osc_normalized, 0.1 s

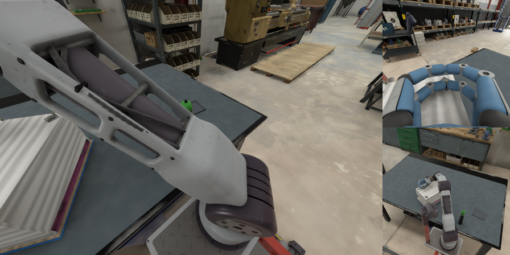R 669 520 197, -78 57 -26, 59 81 3, 0, tips 18 -7 130, 18 6 130, -18 9 131, -18 -9 131. Base. Camera 311 138 433, 53 -45 -72, -65 -76 0

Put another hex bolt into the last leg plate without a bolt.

[0.000, -0.004, -0.006, 0.005, 0.005, 0.000, 1.00, 0.000, 0.000, 0.000, 0.000, 0.000, 0.000, 0.000, 0.000, 0.000, 0.000, 0.000, 0.000, 0.000, 0.000, 0.000]
